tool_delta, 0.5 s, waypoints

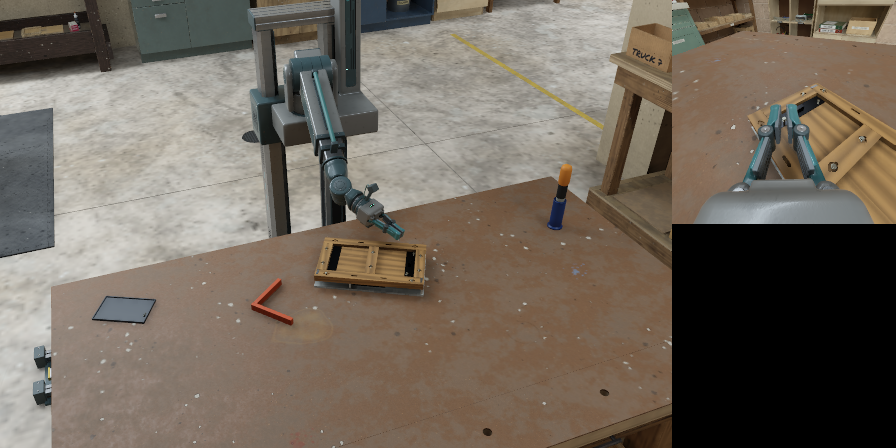R 161 1109 1572, 71 24 -66, -68 0 -74, 6. Base. Camera 1209, -1 56 83, 100 2 0

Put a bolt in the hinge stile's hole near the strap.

R480460531504508496499 B500500500
